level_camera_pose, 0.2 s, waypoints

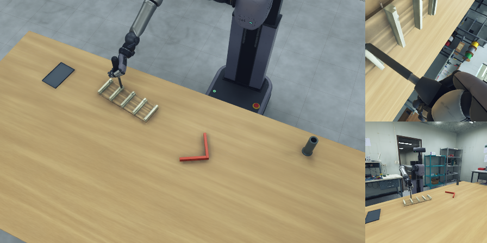R -358 1411 1144, -84 44 -30, 38 9 -92, 0, tips 12 39 100, 19 38 103, 4 29 97, -9 33 66. Base. Camera 1552, -1 85 53, 100 1 0
R411853536416544470538509408000t500500500i500500500m500500500r500500500 B500500500

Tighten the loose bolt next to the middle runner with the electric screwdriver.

R411853536416545470538509408000t503517493i493481487m499498499r500501489
